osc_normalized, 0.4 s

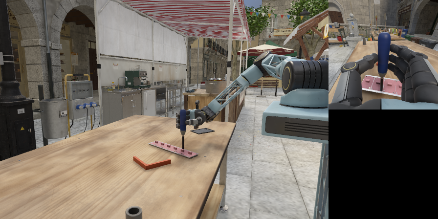R 581 -13 923, 10 100 1, 100 -10 -1, 25, tips 0 -25 175, 30 24 178, 0 24 178, -30 24 177. Base. Camera 82 1012 1177, 51 -84 -16, -86 -52 0

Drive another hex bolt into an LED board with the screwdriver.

[0.000, 0.000, 0.000, 0.000, 0.000, 0.000, 0.86, 0.000, 0.000, 0.000, 0.000, 0.000, 0.000, 0.000, 0.000, 0.000, 0.000, 0.000, 0.000, 0.000, 0.000, 0.000]
